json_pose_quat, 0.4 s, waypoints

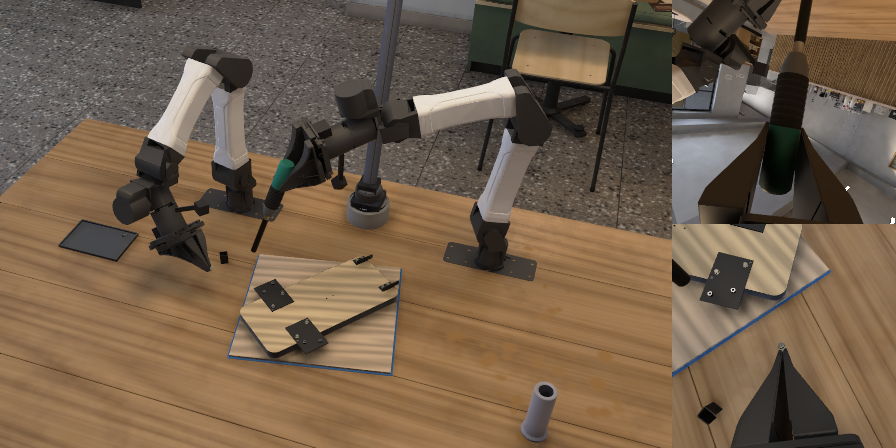R 360 -233 85, 31 56 -77, 94 -27 19, 1. L 283 -94 276, 66 -72 -22, 72 68 -9, 30. Camera 1355 363 1150, -73 -24 -64, -32 95 1
{"right": {"position": [0.360, -0.233, 0.085], "rotation": [0.125, -0.731, -0.591, -0.316], "gripper": 0.001}, "left": {"position": [0.283, -0.094, 0.276], "rotation": [0.557, 0.283, 0.729, -0.279], "gripper": 0.030}}

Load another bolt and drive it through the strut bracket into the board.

{"right": {"position": [0.327, -0.176, 0.100], "rotation": [0.194, -0.664, -0.622, -0.368], "gripper": 0.000}, "left": {"position": [0.283, -0.094, 0.277], "gripper": 0.020}}
